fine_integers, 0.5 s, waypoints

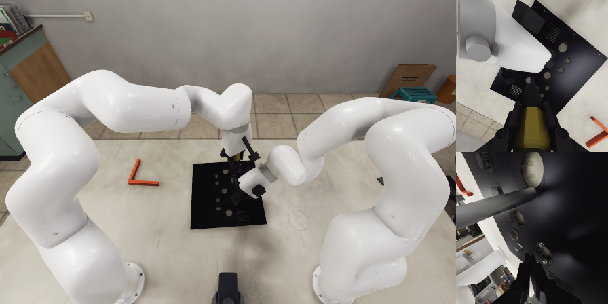R 351 -35 42, -26 70 -67, -14 -71 -69, 6. L 438 -25 190, -1 1 -100, -60 80 1, 33. Camera -82 0 806, 66 0 -75, 0 -100 0
35139,-3531,4226,-23339,424,3751,565,43843,-2502,19000,9866,-29775,-144,3290

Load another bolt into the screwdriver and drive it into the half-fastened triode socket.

35019,-3484,3851,-23362,514,3842,567,43740,-2477,19581,9843,-29792,-75,13
